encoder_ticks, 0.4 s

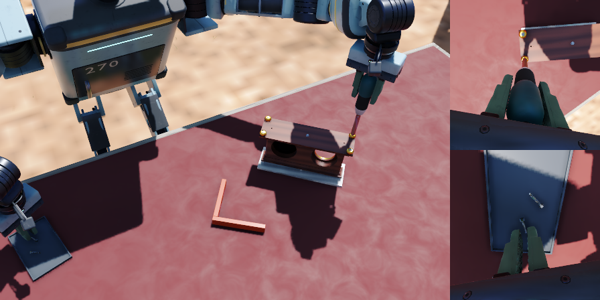R joints 94 69 -69 116 -101 89 15, 444 -357 790, -1 0 -100, 51 -86 -1, 9. L joints 129 49 -68 61 82 -115 -48, 593 454 1029, 1 -2 -100, -86 -51 0, 34. Torso joints 332. Base. Camera 1166 -195 1727, -60 30 -74, 44 90 0
3120,2837,1262,3372,904,3066,2217,9,3518,2601,1276,2745,2976,734,1502,34,332,0,0,2048

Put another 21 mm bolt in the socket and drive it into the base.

3112,2827,1257,3361,892,3058,2216,10,3513,2602,1274,2745,2975,738,1500,0,332,0,0,2048
